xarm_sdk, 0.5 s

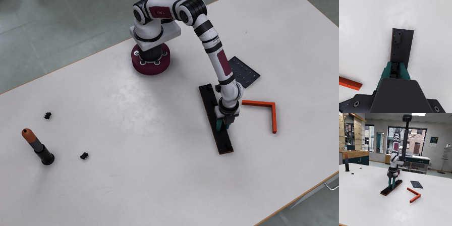R 450 69 28, 0 0 -100, -31 -95 0, 23. Camera 888 -409 1184, -44 25 -86, 50 86 -1
arm.set_servo_cartesian([450.2, 69.3, 27.6, 180.0, 0.0, -18.1])
arm.set_gripper_position(242)

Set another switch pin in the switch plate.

arm.set_servo_cartesian([449.7, 68.8, 30.7, 180.0, 0.0, -18.1])
arm.set_gripper_position(401)
